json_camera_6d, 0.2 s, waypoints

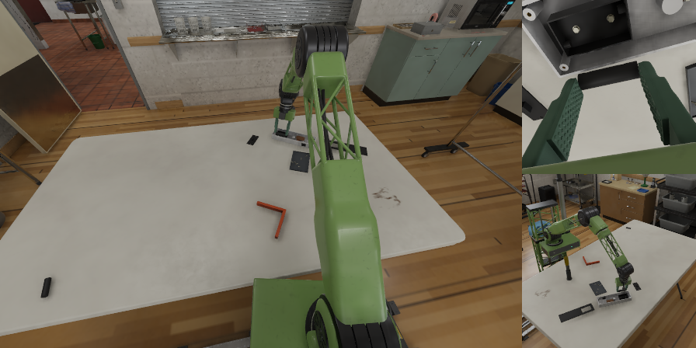R 117 -239 1143, -10 81 57, 91 31 -28, 57. Base. Head 2 48. Camera 747, 0 -67 -74
{"arm": {"position": [0.117, -0.239, 1.143], "rotation": [0.406, -0.492, 0.770, 0.909, 0.308, -0.282], "gripper": 0.057}, "base": [0.000, 0.000, 0.000], "head": [0.034, 0.836]}

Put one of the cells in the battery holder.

{"arm": {"position": [0.126, -0.252, 1.159], "rotation": [0.396, -0.492, 0.775, 0.912, 0.307, -0.271], "gripper": 0.052}, "base": [0.000, 0.000, 0.000], "head": [0.034, 0.836]}
